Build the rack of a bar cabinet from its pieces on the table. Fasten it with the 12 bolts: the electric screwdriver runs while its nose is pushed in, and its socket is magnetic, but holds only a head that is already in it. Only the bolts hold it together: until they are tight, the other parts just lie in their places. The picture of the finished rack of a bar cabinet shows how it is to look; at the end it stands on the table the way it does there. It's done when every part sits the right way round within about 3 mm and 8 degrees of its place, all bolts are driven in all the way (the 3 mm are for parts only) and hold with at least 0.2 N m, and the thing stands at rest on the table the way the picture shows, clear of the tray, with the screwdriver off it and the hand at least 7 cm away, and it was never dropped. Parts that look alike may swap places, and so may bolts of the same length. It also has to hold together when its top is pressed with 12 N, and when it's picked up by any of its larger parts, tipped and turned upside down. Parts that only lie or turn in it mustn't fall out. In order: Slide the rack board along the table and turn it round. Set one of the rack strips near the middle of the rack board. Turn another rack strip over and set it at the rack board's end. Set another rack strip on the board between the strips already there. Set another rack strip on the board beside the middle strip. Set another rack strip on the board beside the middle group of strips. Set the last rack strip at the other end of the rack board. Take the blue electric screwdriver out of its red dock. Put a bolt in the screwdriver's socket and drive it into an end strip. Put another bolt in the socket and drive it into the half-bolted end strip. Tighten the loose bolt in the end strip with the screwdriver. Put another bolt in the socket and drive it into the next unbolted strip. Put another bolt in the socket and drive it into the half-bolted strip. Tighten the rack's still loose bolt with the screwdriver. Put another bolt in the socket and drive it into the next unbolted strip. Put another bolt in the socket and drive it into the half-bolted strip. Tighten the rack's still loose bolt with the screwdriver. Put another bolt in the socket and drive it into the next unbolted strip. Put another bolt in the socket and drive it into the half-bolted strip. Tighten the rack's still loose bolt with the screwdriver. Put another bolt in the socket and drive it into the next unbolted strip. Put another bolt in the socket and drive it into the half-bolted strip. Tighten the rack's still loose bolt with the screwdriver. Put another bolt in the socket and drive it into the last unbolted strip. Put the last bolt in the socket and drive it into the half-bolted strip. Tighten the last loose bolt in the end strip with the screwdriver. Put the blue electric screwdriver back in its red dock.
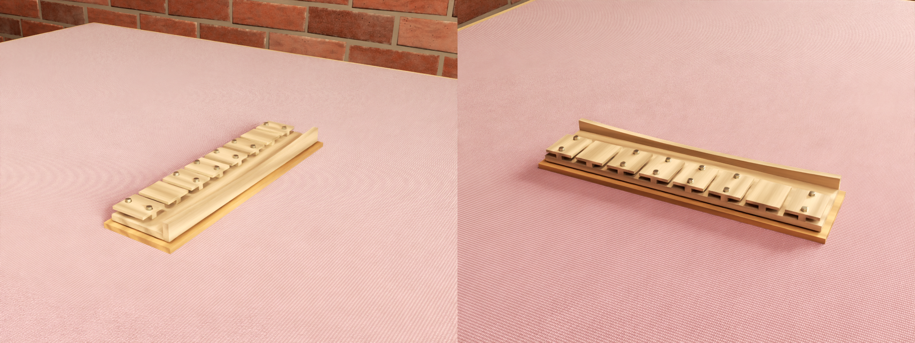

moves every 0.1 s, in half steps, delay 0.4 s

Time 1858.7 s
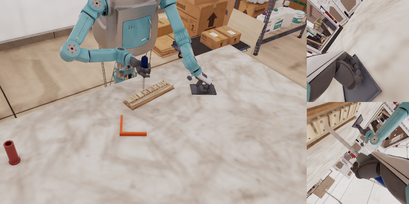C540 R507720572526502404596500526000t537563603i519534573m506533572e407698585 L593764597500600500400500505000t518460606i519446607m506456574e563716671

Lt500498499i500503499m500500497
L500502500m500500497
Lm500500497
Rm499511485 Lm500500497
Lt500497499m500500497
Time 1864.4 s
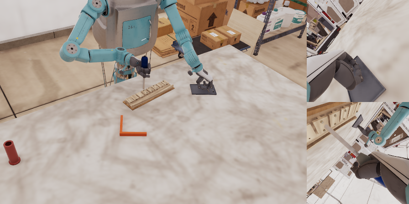C540 R507720572526502404596500526000t537563603i520534573m506533572e407698585 L593760598496600493401496510000t518460606i519447608m507456570e565718675

L487494552466496474500
L484502550484480466500
L484510546505466466500
L488510539522456480500
L491510532534450496500
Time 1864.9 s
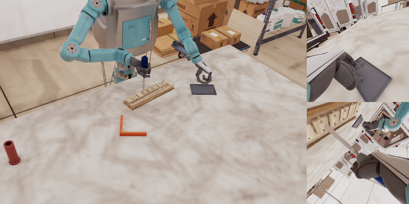C540 R508720572527502404596500527000t537563603i520534573m506533572e407698585 L592756607493590456403505526000t518460606i519447608m507456570e570728705

L495510529541452513500
Ri502512483 L497510526540458527500
Rm499511485 L498512520534466533500
L498516515527474529500
L499520511518484521500
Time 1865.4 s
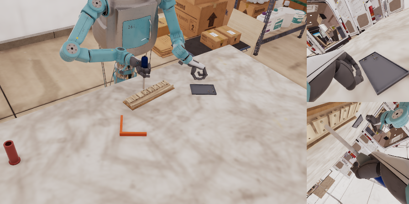C540 R508720572526502404596500526000t537563603i520534573m506533572e407698585 L590758619521594472402521495000t518460606i519447607m507456570e558734705

L501520507511490513500
L501516503
L502512501
L502510501
L500506500e507498504
